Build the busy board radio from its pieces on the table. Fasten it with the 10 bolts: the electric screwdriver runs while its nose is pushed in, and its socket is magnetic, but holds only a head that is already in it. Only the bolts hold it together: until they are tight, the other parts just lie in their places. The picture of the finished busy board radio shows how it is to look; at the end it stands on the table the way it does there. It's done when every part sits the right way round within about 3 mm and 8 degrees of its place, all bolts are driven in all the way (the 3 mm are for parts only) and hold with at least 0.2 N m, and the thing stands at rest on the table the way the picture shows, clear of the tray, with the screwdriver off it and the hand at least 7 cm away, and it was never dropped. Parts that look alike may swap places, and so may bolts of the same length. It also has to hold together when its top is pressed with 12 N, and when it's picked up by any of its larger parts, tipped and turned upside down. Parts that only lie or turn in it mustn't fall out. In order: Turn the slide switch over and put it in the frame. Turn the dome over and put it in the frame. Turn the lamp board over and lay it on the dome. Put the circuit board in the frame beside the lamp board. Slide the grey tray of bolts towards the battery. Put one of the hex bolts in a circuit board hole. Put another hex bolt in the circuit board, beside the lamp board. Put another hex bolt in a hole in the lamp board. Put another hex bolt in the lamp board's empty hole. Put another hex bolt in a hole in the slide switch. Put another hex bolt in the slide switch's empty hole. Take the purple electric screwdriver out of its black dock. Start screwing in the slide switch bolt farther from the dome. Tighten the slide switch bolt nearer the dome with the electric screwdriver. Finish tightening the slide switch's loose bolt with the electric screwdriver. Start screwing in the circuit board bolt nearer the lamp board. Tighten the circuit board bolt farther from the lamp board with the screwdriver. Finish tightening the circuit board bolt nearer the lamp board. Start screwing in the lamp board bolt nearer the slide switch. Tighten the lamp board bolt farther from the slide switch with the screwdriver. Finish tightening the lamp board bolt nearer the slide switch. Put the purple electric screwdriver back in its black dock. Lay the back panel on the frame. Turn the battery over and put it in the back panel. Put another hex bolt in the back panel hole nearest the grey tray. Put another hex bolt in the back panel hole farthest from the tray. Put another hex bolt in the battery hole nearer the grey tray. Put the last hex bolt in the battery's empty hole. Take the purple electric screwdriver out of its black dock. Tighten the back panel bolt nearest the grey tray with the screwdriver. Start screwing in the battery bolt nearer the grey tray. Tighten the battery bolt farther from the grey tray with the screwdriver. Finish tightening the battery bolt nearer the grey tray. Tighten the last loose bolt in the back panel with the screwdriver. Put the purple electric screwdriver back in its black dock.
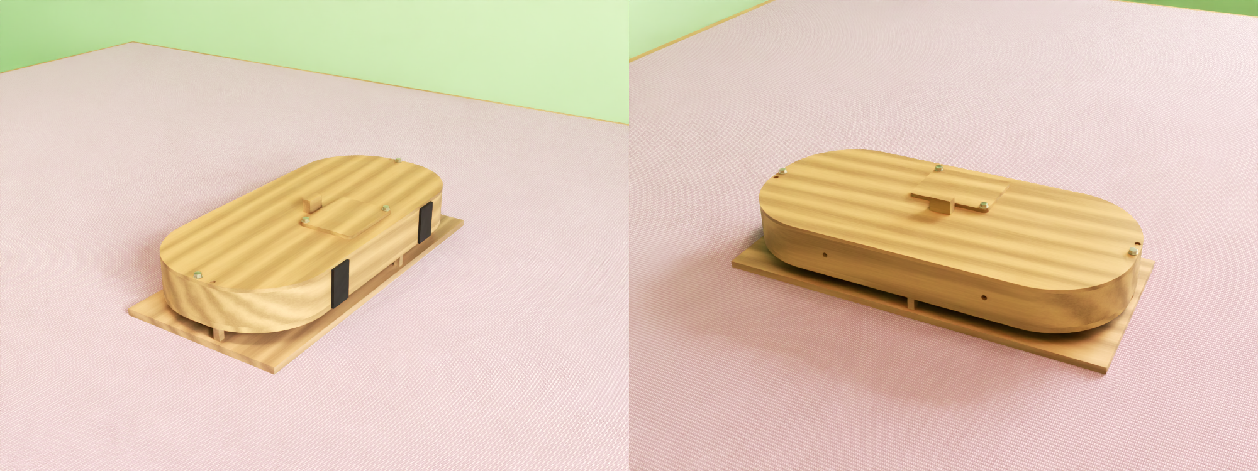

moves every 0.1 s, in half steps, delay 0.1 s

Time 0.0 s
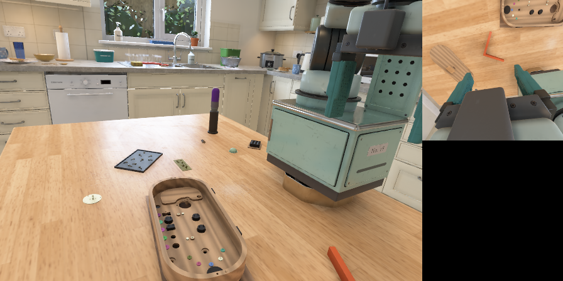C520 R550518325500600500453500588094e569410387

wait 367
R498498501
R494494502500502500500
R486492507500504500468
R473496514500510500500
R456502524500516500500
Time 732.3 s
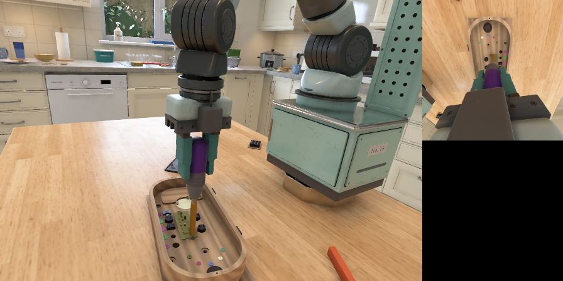C520 R496550349499600500413499451035e524428392

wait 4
R500502500
R500506500
hold
R501506502
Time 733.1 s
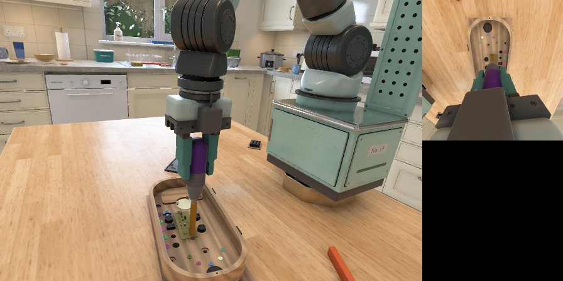C520 R496551349499600500413500451035e524428392

hold
R500506500
R500506500
R500506500
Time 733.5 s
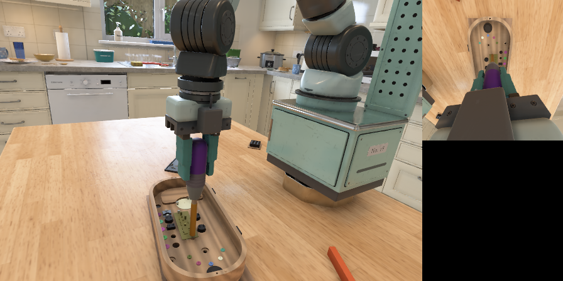C520 R497551349500600500413500451035e523428392

R501506502
hold
R500506500
hold
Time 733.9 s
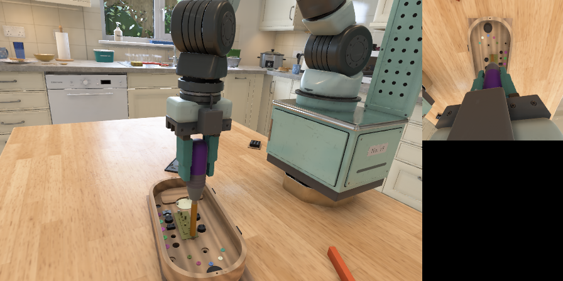C520 R497551349500600500413500451035e523428392

R500508500
hold
hold
hold
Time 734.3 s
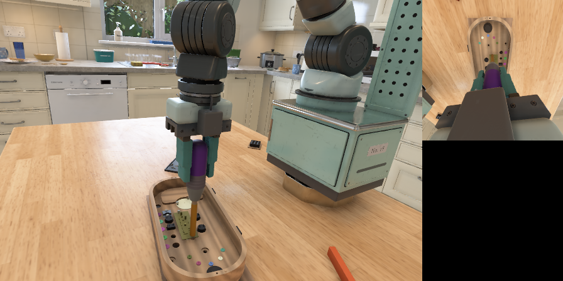C520 R497552349500600500413500451035e523429391

hold
hold
R499508503
hold
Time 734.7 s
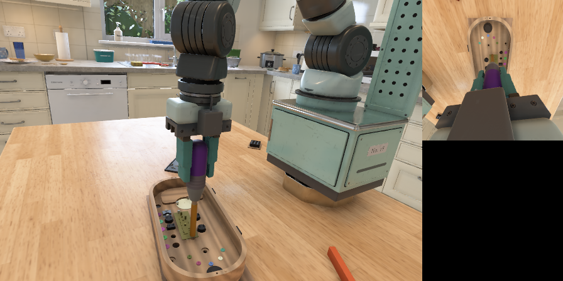C520 R497552349500600500413500451035e523429391

hold
R500506500
hold
hold
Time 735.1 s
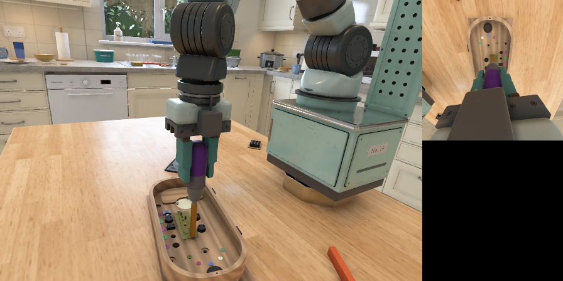C520 R497552349500600500413500451035e523429392

hold
hold
R501508502
hold
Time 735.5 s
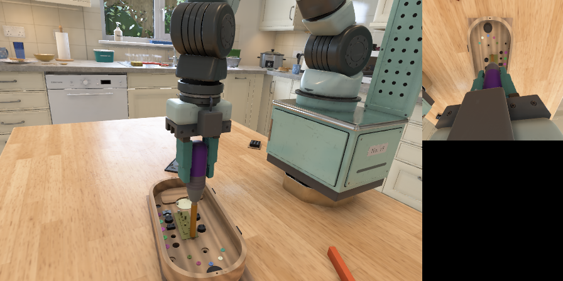C520 R497552349500600500413500451035e523429391

hold
hold
hold
hold
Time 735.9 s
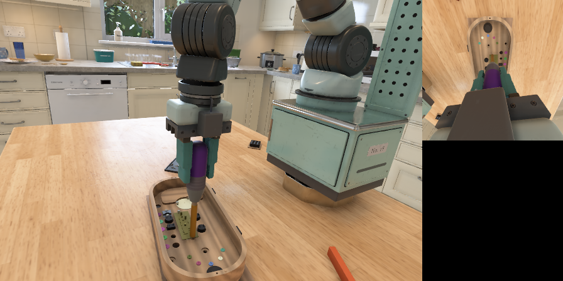C520 R497552349499600500413499451035e523429391

R498508501
hold
hold
hold
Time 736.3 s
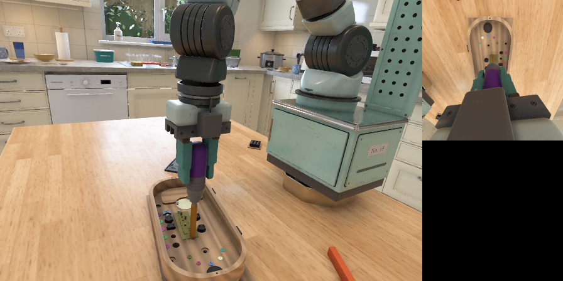C520 R497552349500600500413500451035e523429391

hold
hold
hold
R501508502
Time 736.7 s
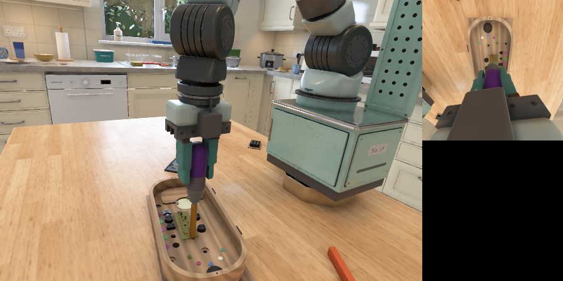C520 R497552349500600500413500451035e523429391

hold
hold
hold
hold
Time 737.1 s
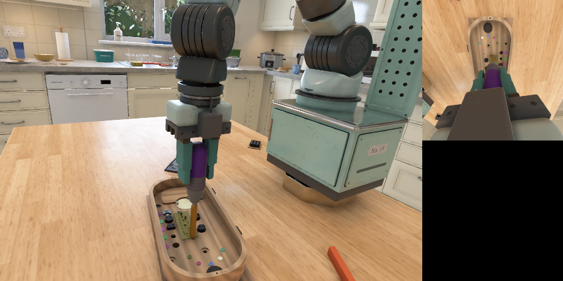C520 R497553349500600500413500451035e523429391

hold
hold
hold
hold
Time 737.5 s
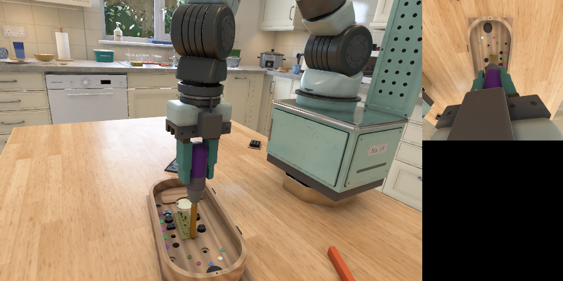C520 R497553349500600500413500451035e523429391

hold
hold
hold
hold
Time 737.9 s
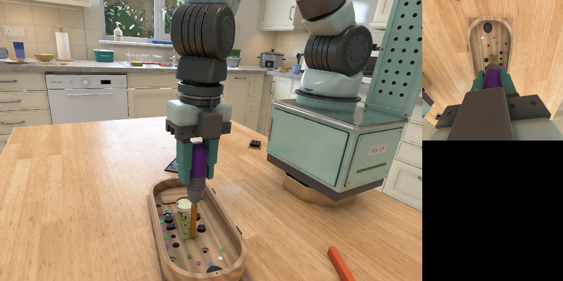C520 R497553349500600500413500451035e523429391

hold
hold
hold
hold
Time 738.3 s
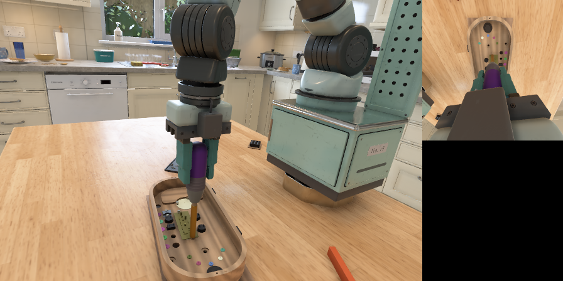C520 R497553349500600500413500451035e523429391

hold
hold
hold
hold
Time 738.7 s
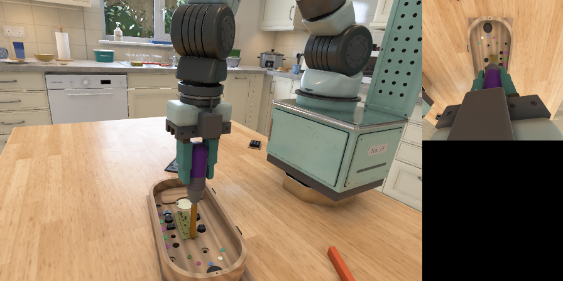C520 R497553349500600500413500451035e523429391

hold
hold
hold
R498504501
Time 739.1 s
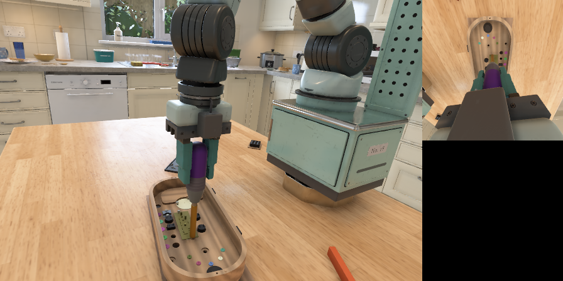C520 R497553349500600500413500451035e523429391

R497502499501500497500
R492502496504500494500
R489504493506500492500
R482504492508500487500
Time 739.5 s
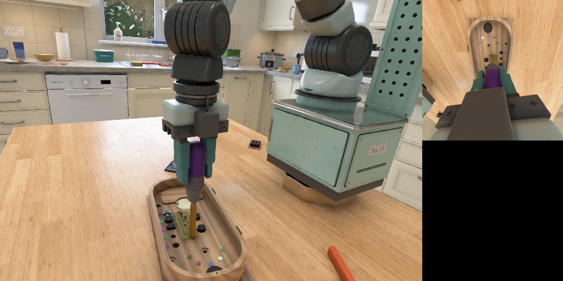C520 R496552348503600502413503451035e522430391

R477504489510500481500
R474506486511502477500
R471508485513502476500
R471508485513500476500
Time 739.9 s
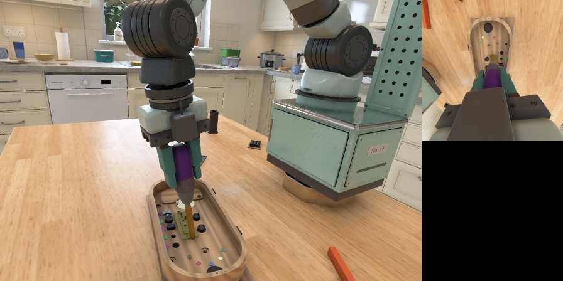C520 R491552346517598510414520453035e514437390

R471508485513500476500
R474506486512500479500
R476504487510500481500
R483502489508500487500
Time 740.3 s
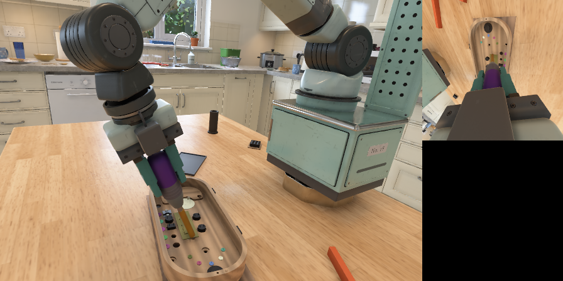C520 R486553343534592519419538455035e506451386

R489502493505500490500
R494498496502500495500
R496496499
R497490497
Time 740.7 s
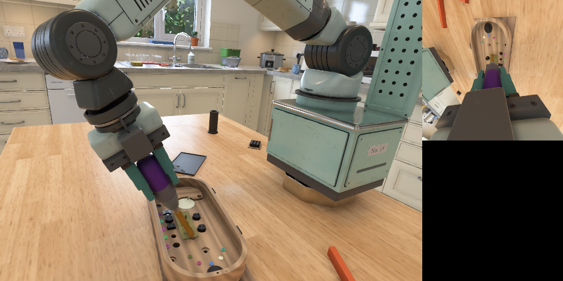C520 R483554341539589522422545457035e504458383

R495484498
R497486497
hold
R500498500
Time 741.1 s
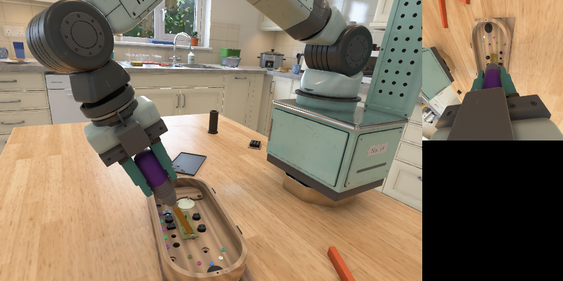C520 R483552341539589522422545457035e504458383

hold
hold
Re506498492
hold
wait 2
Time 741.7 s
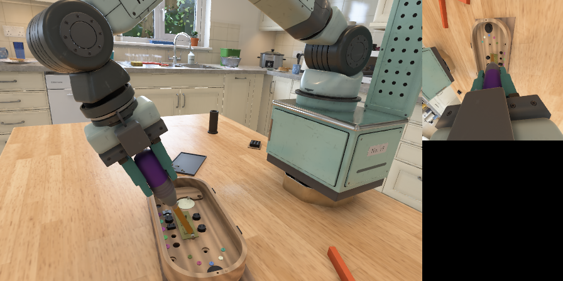C520 R483552341539589522422545457035e505457382

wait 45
R501496502
R502494506499500503500
R503492514498500505500
R505488526495502510500
R508488540493506517500
